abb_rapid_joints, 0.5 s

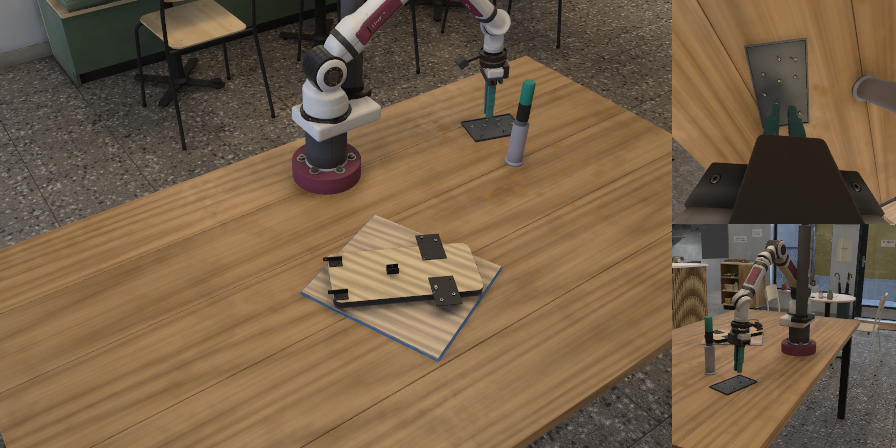R joints -82 46 89 -17 49 12, 74 462 59, 6 4 -100, 87 -49 3, 11. Camera 1183 -754 1045, -63 42 -65, 55 83 0
MoveAbsJ [-82.5,45.9,88.8,-17.2,49.5,11.6], vmax, fine, tool0;
g_MoveTo 11.0;

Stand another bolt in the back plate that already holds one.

MoveAbsJ [-82.9,48.5,87.5,-15.0,46.3,12.8], vmax, fine, tool0;
